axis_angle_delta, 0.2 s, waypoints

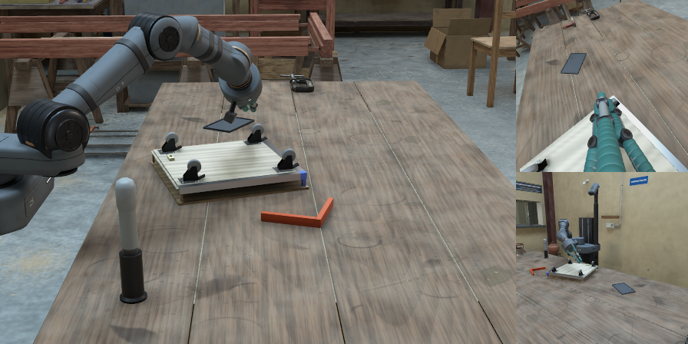R 575 555 147, 11 83 -55, 90 15 40, 9. Base. Camera 600 -1418 649, 0 94 -33, 100 0 -1

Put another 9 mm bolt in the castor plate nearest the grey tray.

position: 0.0 -0.6 -2.4; rotation: 0.57 -0.13 0.82 4.8; gripper: 0.8
base: 0.0 0.0 0.0
